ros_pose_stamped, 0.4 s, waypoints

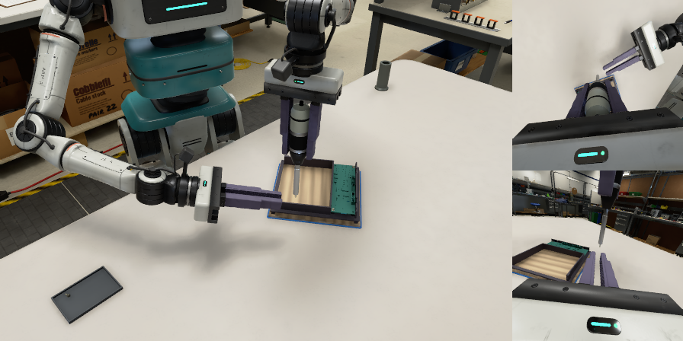R 550 21 106, 42 89 -17, 90 -43 0, 12. L 571 58 239, 1 -2 -100, -75 -66 1, 37. Base. Camera 1157 -319 718, -71 35 -61, 45 89 -1
right_pose: {position: {x: 0.5504, y: 0.0213, z: 0.1061}, orientation: {x: -0.647, y: -0.410, z: -0.544, w: 0.343}}
right_gripper: {position: 0.0117}
left_pose: {position: {x: 0.5713, y: 0.0580, z: 0.2391}, orientation: {x: 0.912, y: -0.411, z: 0.006, w: 0.006}}
left_gripper: {position: 0.0368}
base: {forward: 0.0000, left: 0.0000, turn_left: 0.000}

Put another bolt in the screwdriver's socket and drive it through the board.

right_pose: {position: {x: 0.5359, y: 0.0745, z: 0.1016}, orientation: {x: -0.689, y: -0.474, z: -0.458, w: 0.302}}
right_gripper: {position: 0.0104}
left_pose: {position: {x: 0.5726, y: 0.0769, z: 0.2346}, orientation: {x: 0.886, y: -0.464, z: 0.006, w: 0.006}}
left_gripper: {position: 0.0203}
